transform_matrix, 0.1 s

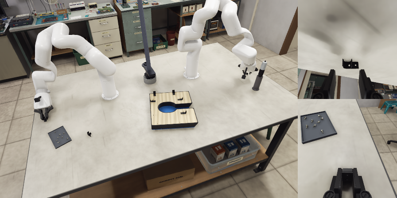R 146 -778 29, 84 -6 -54, -8 -100 0, 16. L 243 703 58, -36 45 -82, -78 -62 0, 40. Camera 1276 -384 923, -74 21 -64, 32 95 -6
right matrix: 0.539 -0.079 0.839 0.146 -0.046 -0.997 -0.064 -0.778 0.841 -0.004 -0.541 0.029; gripper: 0.016
left matrix: 0.509 -0.783 -0.358 0.243 -0.642 -0.622 0.447 0.703 -0.573 0.003 -0.819 0.058; gripper: 0.040

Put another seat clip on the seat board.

right matrix: 0.539 -0.078 0.839 0.146 -0.046 -0.997 -0.063 -0.778 0.841 -0.004 -0.541 0.029; gripper: 0.009
left matrix: 0.520 -0.772 -0.366 0.243 -0.633 -0.636 0.441 0.704 -0.573 0.003 -0.819 0.052
